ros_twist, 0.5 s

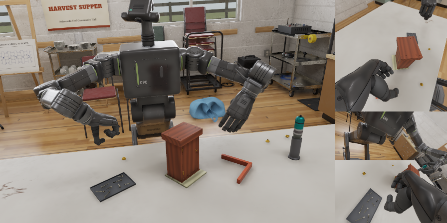R 484 -195 194, -4 8 -100, -59 80 9, 11, tips 17 28 107, 17 65 108, 6 43 74, -10 40 66, -21 39 60. L 455 246 212, -56 -20 -81, -72 59 35, 44, tips 15 -18 124, 21 -76 125, 4 -76 125, -13 -77 122, -28 -79 109. Base. Camera 1331 -71 654, -91 10 -40, 13 99 -5

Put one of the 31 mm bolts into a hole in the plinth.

right_twist: {linear: {x: -0.004, y: 0.053, z: -0.222}, angular: {x: -0.01, y: -0.01, z: 1.04}}
right_gripper: {position: 0.000}
right_thumb: {thumb_x: 0.002, thumb_y: 0.020, thumb_z: -0.010}
right_index: {index_x: 0.006, index_y: -0.034, index_z: -0.014}
right_middle: {middle_x: 0.000, middle_y: 0.000, middle_z: -0.006}
right_ring: {ring_x: 0.000, ring_y: 0.001, ring_z: -0.006}
right_little: {little_x: 0.001, little_y: 0.000, little_z: -0.007}
left_twist: {linear: {x: 0.000, y: 0.004, z: -0.002}, angular: {x: 0.00, y: -0.01, z: -0.01}}
left_gripper: {position: 0.044}
left_thumb: {thumb_x: 0.000, thumb_y: 0.000, thumb_z: 0.000}
left_index: {index_x: 0.000, index_y: 0.000, index_z: 0.000}
left_middle: {middle_x: 0.000, middle_y: 0.000, middle_z: 0.000}
left_ring: {ring_x: 0.000, ring_y: 0.000, ring_z: 0.000}
left_little: {little_x: 0.000, little_y: 0.000, little_z: 0.000}
cmd_vel: {linear: {x: 0.000, y: 0.000}, angular: {z: 0.000}}
